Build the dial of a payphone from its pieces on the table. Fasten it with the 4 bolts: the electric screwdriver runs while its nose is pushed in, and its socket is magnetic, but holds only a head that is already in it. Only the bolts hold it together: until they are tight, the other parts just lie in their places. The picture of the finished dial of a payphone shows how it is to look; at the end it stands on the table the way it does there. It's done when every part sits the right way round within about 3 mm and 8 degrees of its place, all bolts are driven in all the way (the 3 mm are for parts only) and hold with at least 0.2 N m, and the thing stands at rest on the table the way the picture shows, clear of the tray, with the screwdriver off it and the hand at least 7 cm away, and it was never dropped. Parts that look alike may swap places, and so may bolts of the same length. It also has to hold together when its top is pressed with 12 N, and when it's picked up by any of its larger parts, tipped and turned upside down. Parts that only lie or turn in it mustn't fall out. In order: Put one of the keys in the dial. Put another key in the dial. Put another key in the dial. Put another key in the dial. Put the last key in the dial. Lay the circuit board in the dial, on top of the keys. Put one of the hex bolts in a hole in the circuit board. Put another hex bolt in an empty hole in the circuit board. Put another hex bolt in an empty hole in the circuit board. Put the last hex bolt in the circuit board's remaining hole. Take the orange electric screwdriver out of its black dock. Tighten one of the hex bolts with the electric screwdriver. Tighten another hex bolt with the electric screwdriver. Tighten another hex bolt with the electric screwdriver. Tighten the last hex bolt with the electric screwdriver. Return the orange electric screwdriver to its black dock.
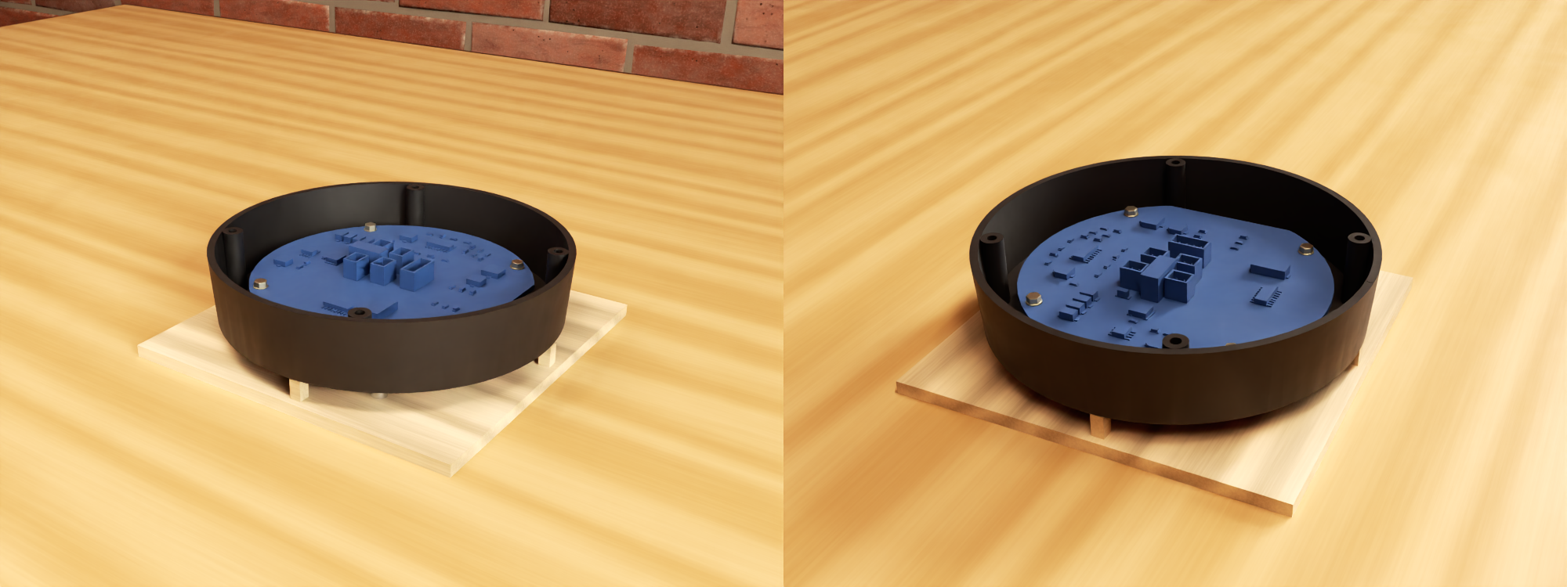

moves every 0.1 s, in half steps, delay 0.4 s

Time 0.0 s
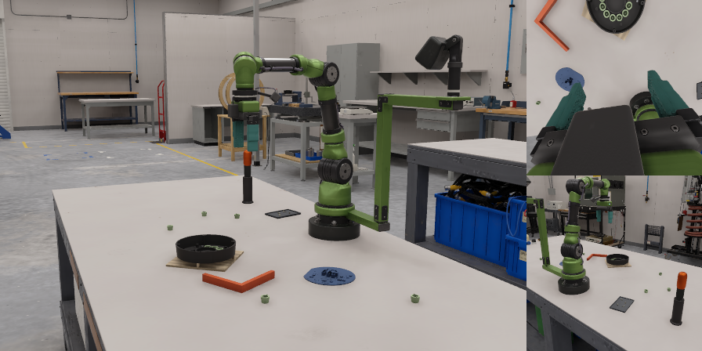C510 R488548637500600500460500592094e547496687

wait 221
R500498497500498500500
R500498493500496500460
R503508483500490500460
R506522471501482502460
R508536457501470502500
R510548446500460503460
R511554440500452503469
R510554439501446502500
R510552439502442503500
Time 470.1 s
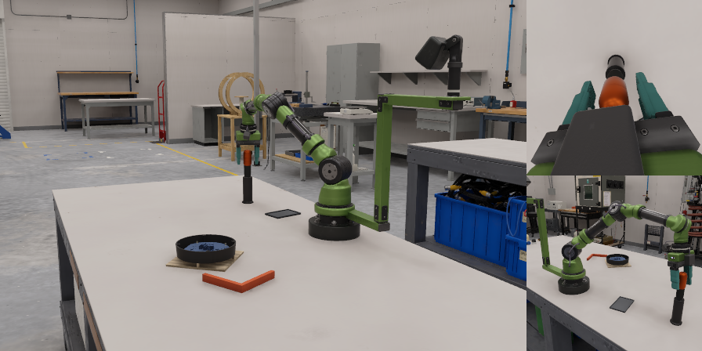C510 R484586816497598517599500515062e510523733

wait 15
R500500500500500500460
R498500501500500500460
R498500501500500500460
hold
R500498500500500500460
R500498500500500500464
hold
hold
hold
hold
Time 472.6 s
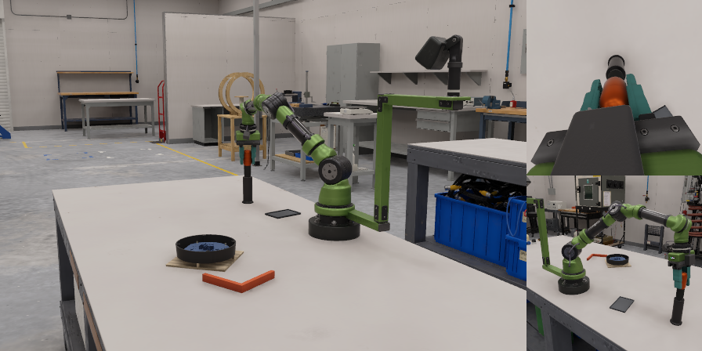C510 R484586816497598517599500515036e510523733

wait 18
R500484500
R500464500
R500438503
R498418501
R501406502e504504509
R501404502
R496418491500496500500
R496432481502494499500
R491450457500490500500
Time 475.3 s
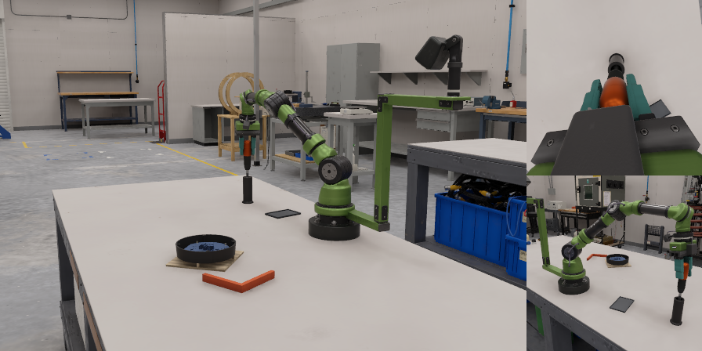C510 R483574816497598517599500515036e513522734

R486464431500486500500
R484480410500482500500
R481492400500478500500
R480500395499476498500
R482504394499476498500
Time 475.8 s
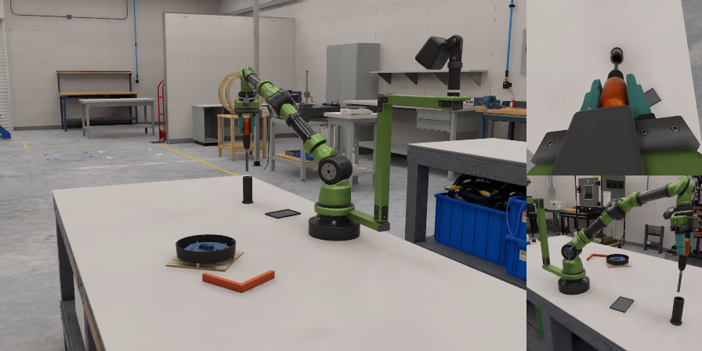C510 R482553812496598517598500520036e515520734

R482508394499476498500
R481508393497474500500
R479506394497472500500
R479506394500470500500
R479506394500470500500
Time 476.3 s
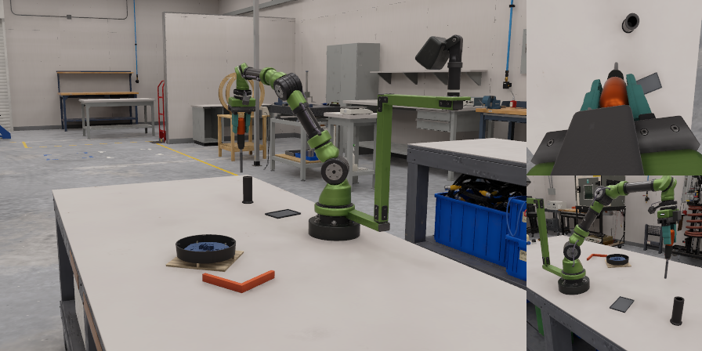C510 R478551785493598517592500539036e522505709

R479506397497470500500
R479506397497470500500
R480506395500470500500
R482504394500470500500
R482504394500470500500
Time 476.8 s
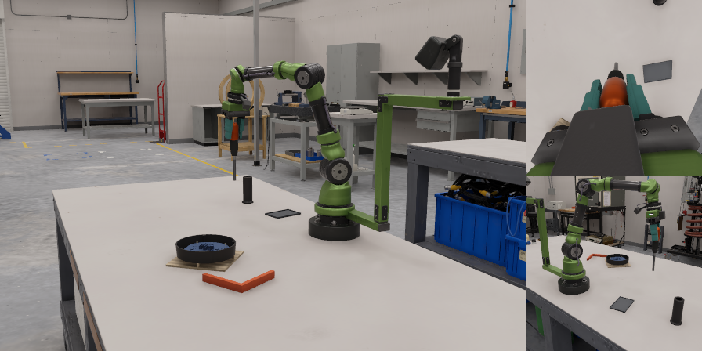C510 R472554756489598514578500562036e539497698

R480506395500468500500
R480506395497468500500
R480506395497470500500
R482508394500470500500
R482508394500470500500
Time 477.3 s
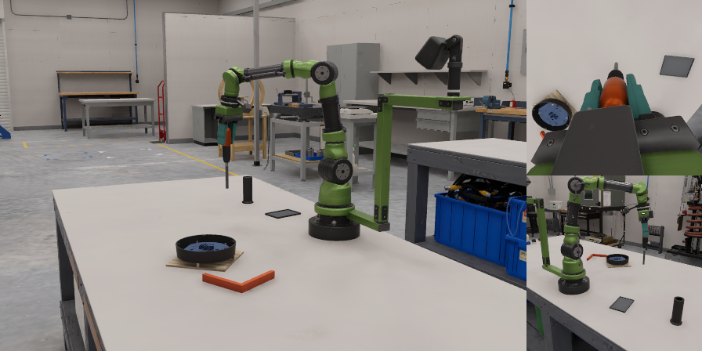C510 R467556727486598511557499582036e549495698

R481506393500470500500
R481506393500472500500
R482508394498472501500
R483508396497474500500
R483508396500476500500
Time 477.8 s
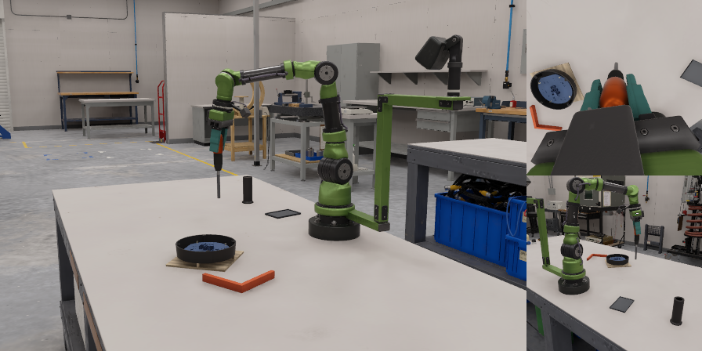C510 R462558698484599506531500595036e549496695

R482510394500476500500
R480514395500476500500
R483522409500480500500
R487528421498484501500
R490532443498488501500
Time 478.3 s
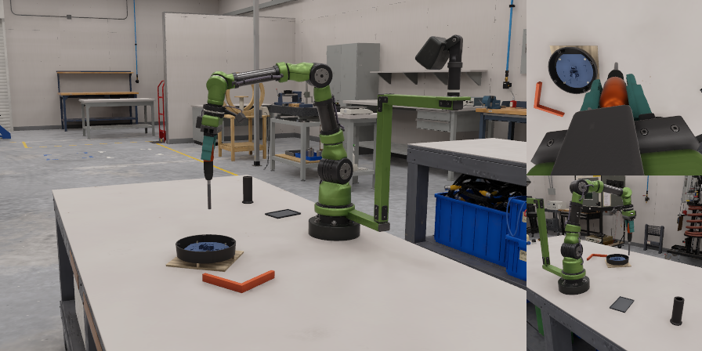C510 R457561669483599501506500600036e542498687

R493534463498490501500
R496532481500494500500
R500526493
R502520499500498500500
R500514500
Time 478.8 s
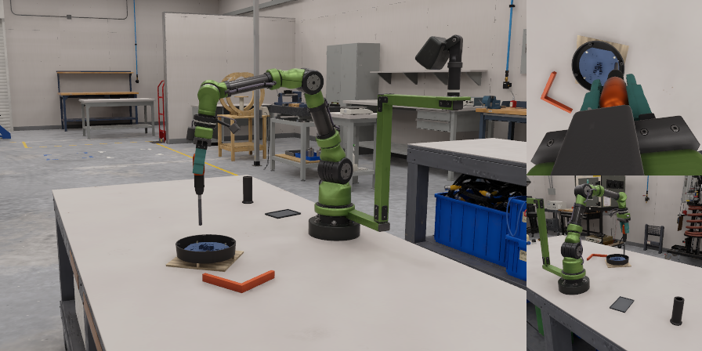C510 R453567646483599498488500599036e534502676

hold
R500500500
hold
hold
hold
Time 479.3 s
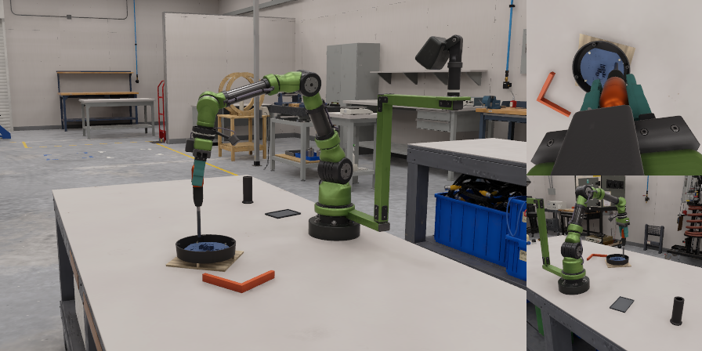C510 R452575643483599497485500599036e532503675

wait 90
R498500501
R495506506
R492512513
R494512512
R496510508
R498508504
R498506501
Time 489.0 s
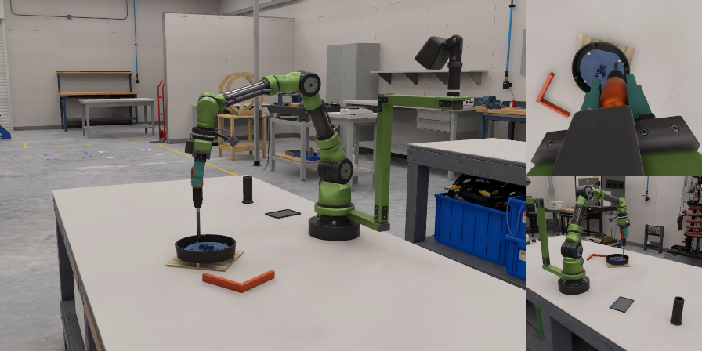C510 R452575643483599497485500599036e531503675

R499504498
R502504499
hold
hold
hold
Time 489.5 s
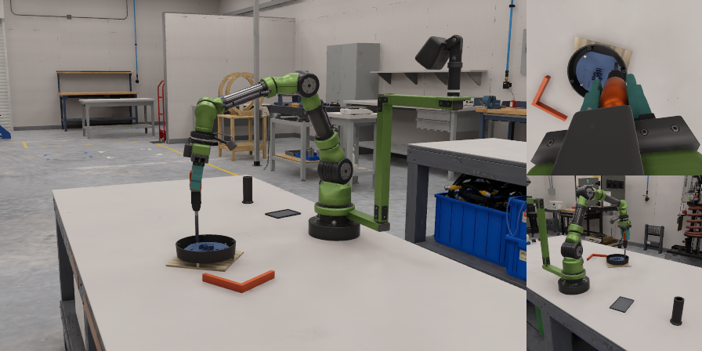C510 R450578645483599497485500599036e530504675

hold
hold
hold
hold
hold
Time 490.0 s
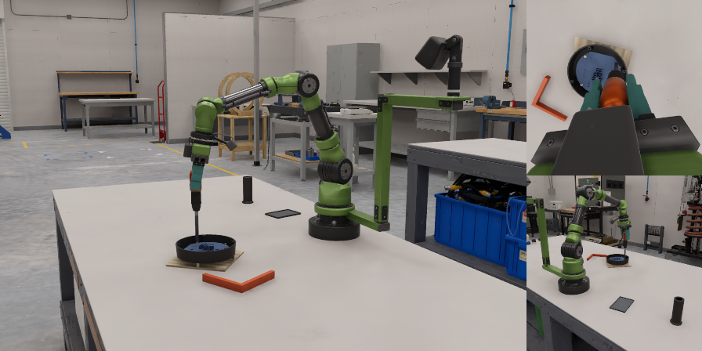C510 R450578645483599497485500599036e531504675

hold
hold
hold
hold
hold
hold
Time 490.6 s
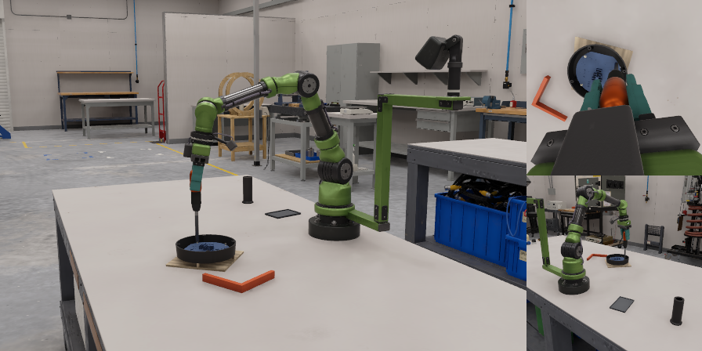C510 R450578645483599497485500599036e531504675

hold
hold
hold
hold
hold
hold
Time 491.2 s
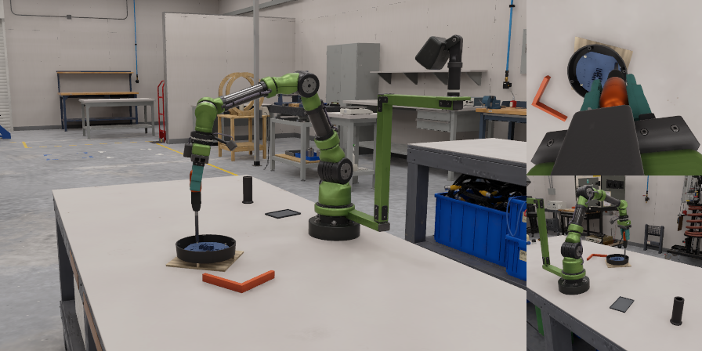C510 R450578645483599497485500599036e531504675

hold
hold
hold
hold
hold
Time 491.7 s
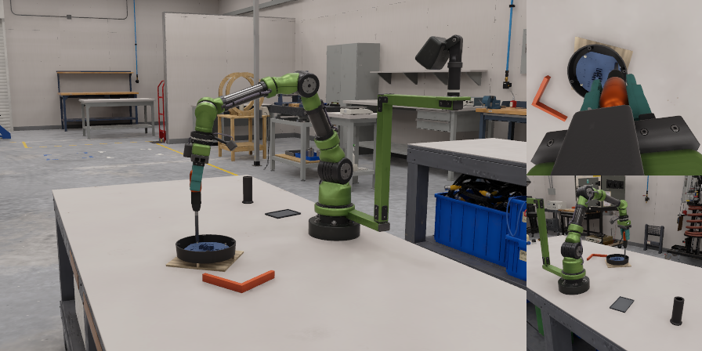C510 R450578645483599497485500599036e531504675

hold
hold
hold
hold
hold
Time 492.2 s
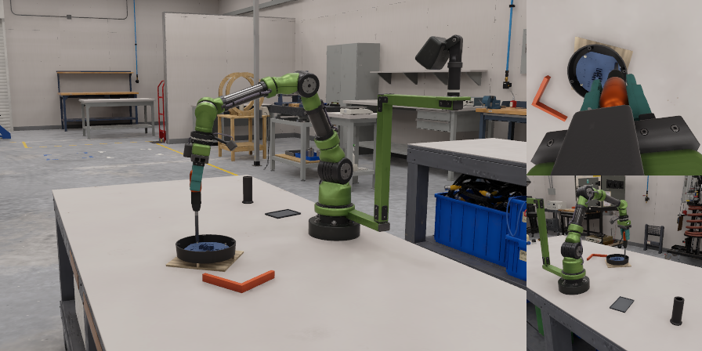C510 R450578645483599497485500599036e531504675

hold
hold
hold
hold
hold
hold
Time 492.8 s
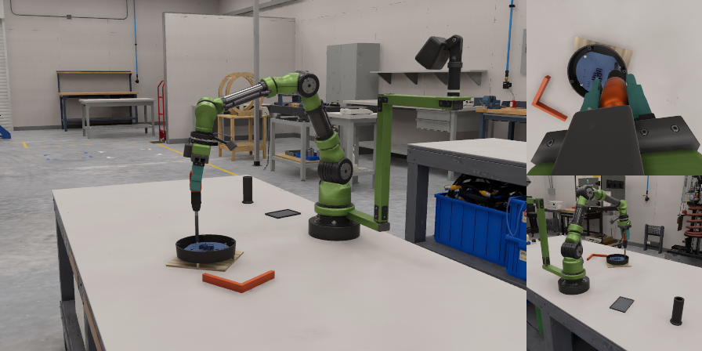C510 R450578645483599497485500599036e531504675

hold
hold
hold
hold
hold
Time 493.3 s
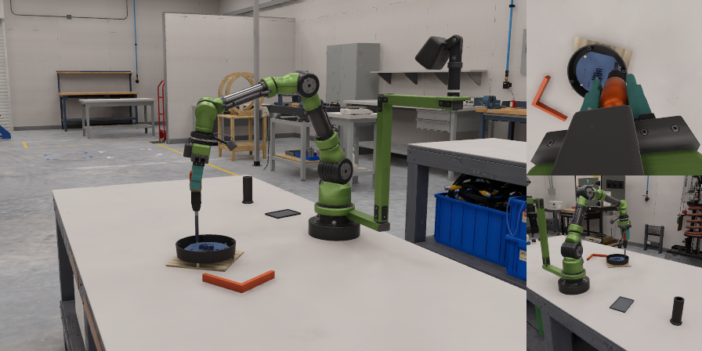C510 R450578645483599497485500599036e531504675

hold
hold
hold
hold
hold
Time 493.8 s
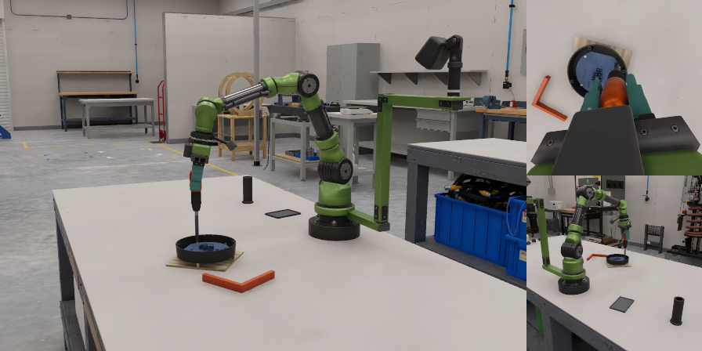C510 R450578645483599497485500599036e531504675

hold
hold
hold
hold
hold
hold
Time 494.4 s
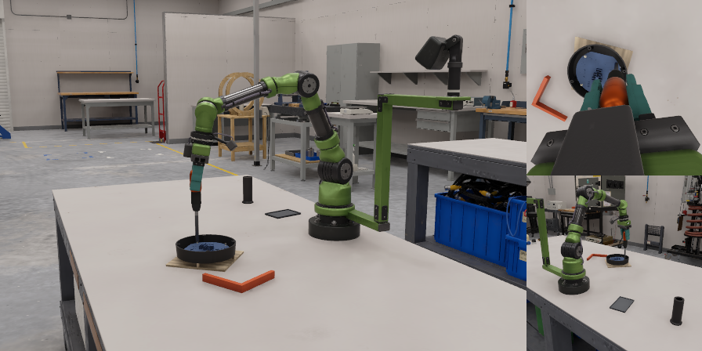C510 R450578645483599497485500599036e531504675

R500508500
R500510500
R500510500
R502512499
R502512499
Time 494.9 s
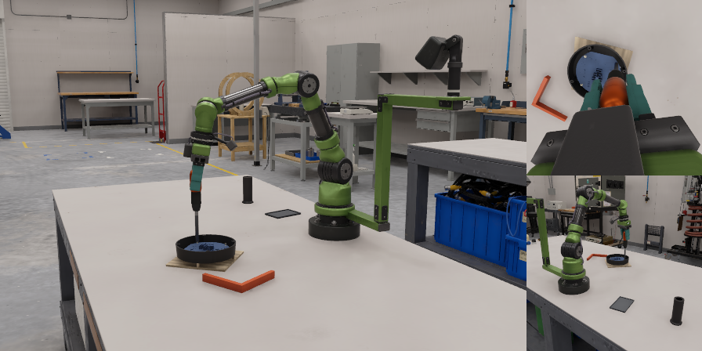C510 R450578645483599497485500599036e531504675

hold
R500508500
hold
hold
R501508502
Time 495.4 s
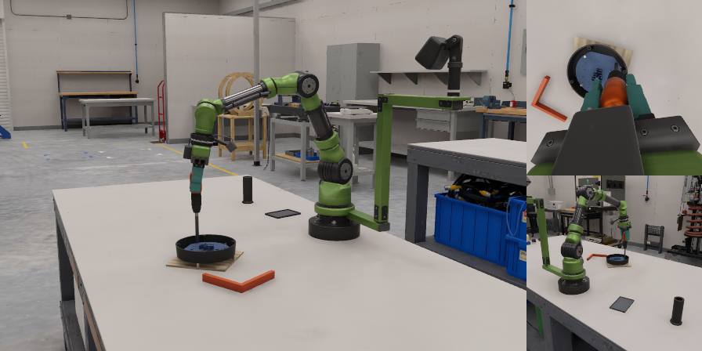C510 R450579645483599497485500599035e530504674

hold
R500508500
hold
hold
hold
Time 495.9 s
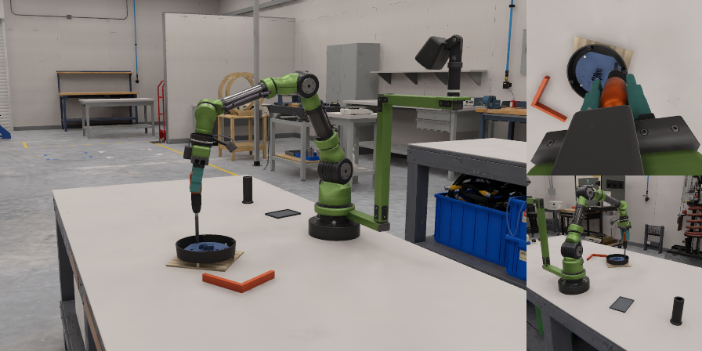C510 R450580645483599497485500599035e530504674

R501510502
hold
R500508500
hold
hold
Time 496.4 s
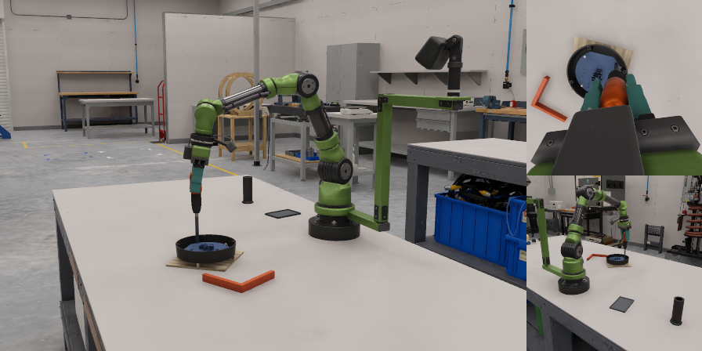C510 R450580645483599497485500599035e530504674

hold
hold
hold
R500508500
hold
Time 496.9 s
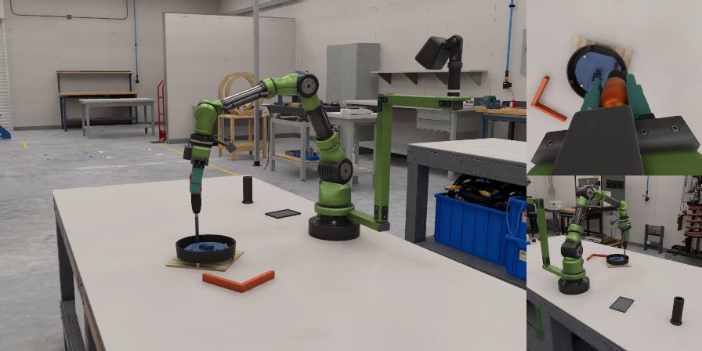C510 R450580645483599497485500599035e530504674

hold
R500508500
hold
hold
R500508500
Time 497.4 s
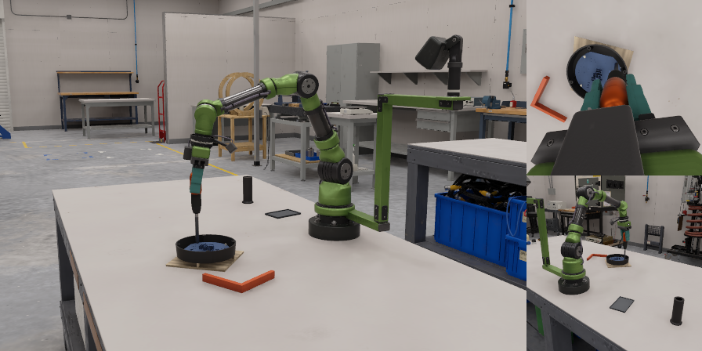C510 R450580645483599497485500599035e530504674

hold
hold
R501508502
hold
hold
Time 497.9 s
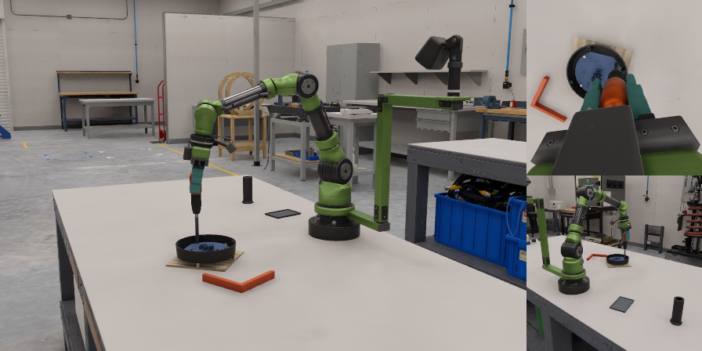C510 R450580645483599497485500599035e530504674

R502510499
hold
hold
hold
hold
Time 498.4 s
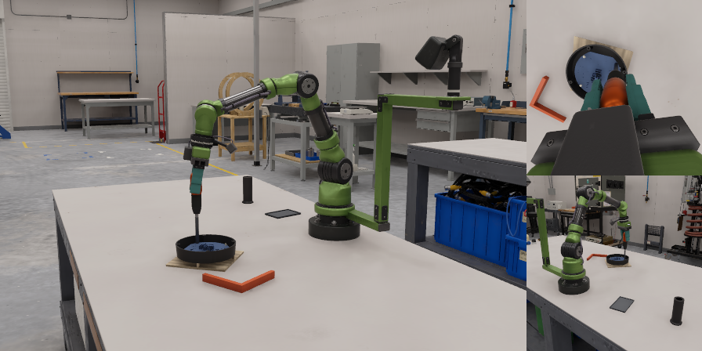C510 R450580645483599497485500599035e530504674

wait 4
R502508499
R505504496502500503500
R509502491506500505500
R517504483513500511500
R524506475517500517500
R529508469521500519500
R531510468523500521500e535502467
R529512472520500520500
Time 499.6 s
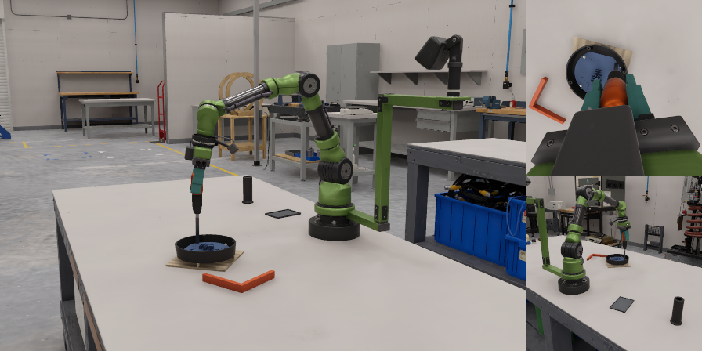C510 R451580644481598500485497599035e531504674

R524512475517500517500
R517510483513500511500
R512504489508500507500
R505494496501500502500
R503484500498500497500
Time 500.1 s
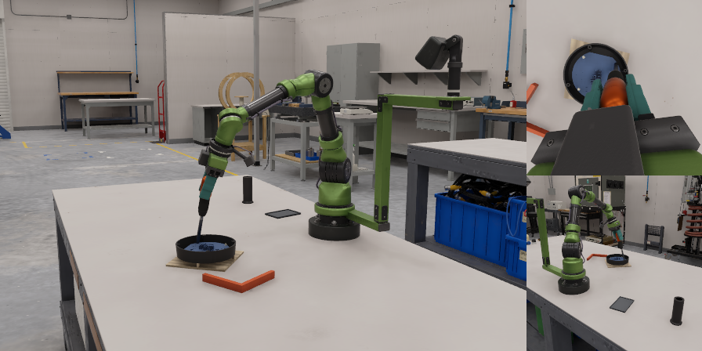C510 R459581636463591520488474596035e540503667

R504474505492500493500
R510470507487500489500
R515474514480500483500
R520480520473500477500
R518486521473500477500
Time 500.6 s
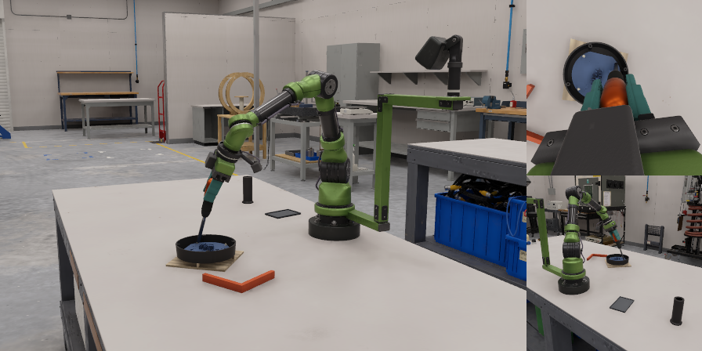C510 R461581634458587525490468594035e543504665

R517494517477500479500
R517498513483500483500
R516500508489500488500
R514502502
R510504497499500498500
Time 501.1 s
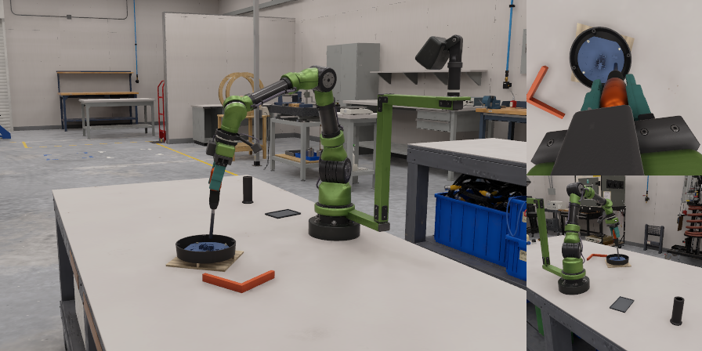C510 R465575638474596506486490598035e543500676

R506502498
hold
hold
hold
hold
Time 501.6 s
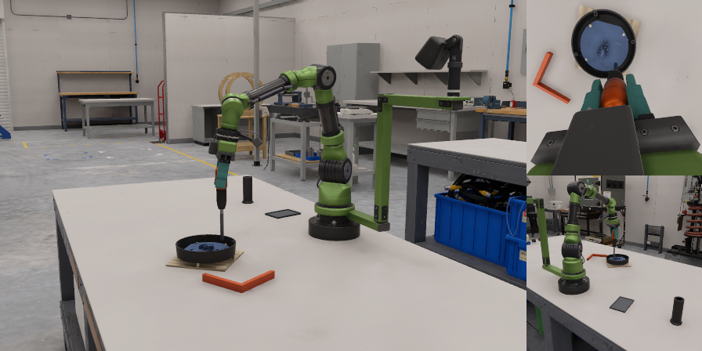C510 R469576640483598497485500599035e543499679

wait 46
R502498499
R506502498
R510506500
R510506500
R507506500
R504506499
R500506500
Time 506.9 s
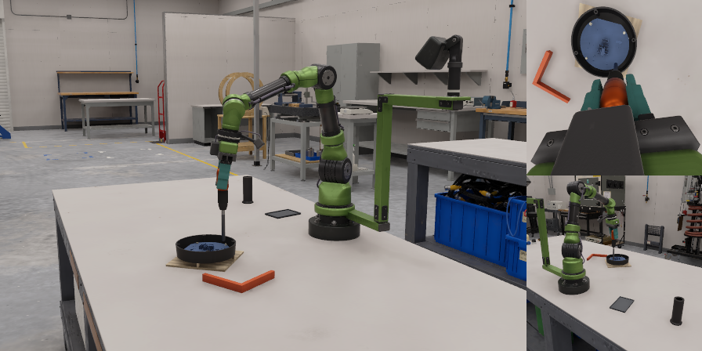C510 R470576639483599497485500599035e544498680

R498504501
R500504503
hold
hold
hold
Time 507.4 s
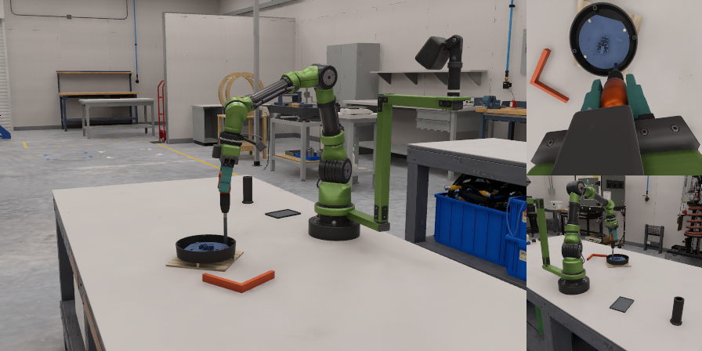C510 R471578639483598497485500599035e544498680

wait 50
R500502500
R500504500
R500506500
R500508500
R500510500
R500510500
hold
R500508500
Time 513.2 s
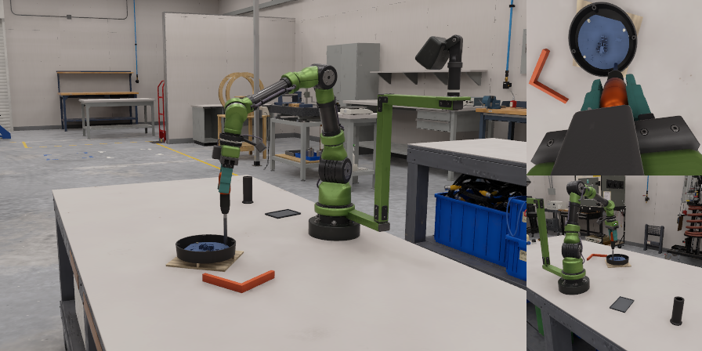C510 R471579640483599497485500599035e544498680

hold
R500508500
hold
hold
hold
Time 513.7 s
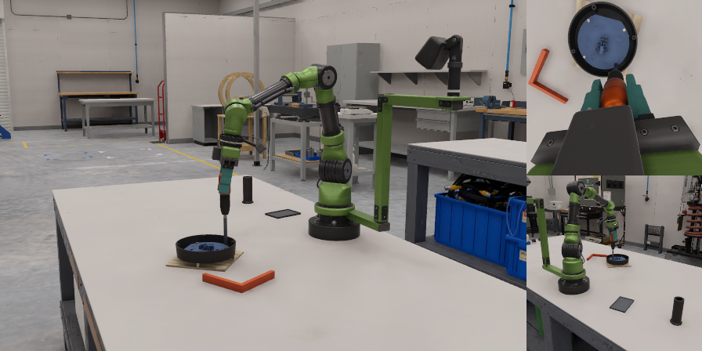C510 R471579640483599497485500599035e544498680

hold
R500508500
hold
hold
R500508500
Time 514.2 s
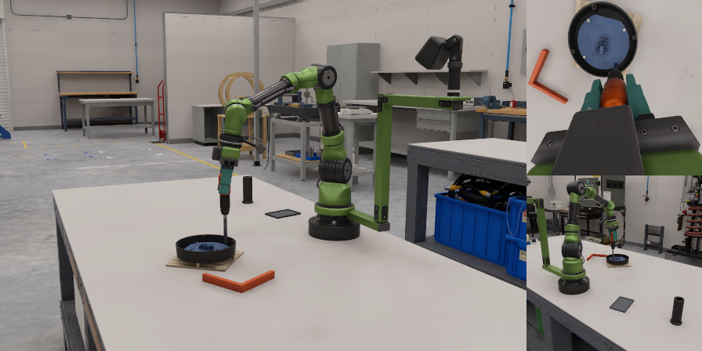C510 R471580640483599497485500599035e544498680

hold
hold
R500508500
hold
R501508502
